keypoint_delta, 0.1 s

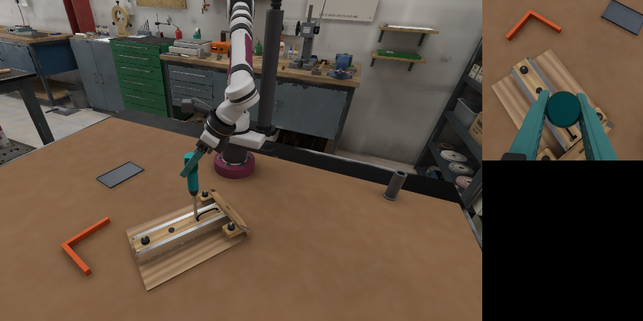R -123 368 517, -54 84 7, 13 0 99, 34. Camera 599, 2 55 83, 100 -4 0

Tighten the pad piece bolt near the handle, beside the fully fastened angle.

R500503500501499509499499491
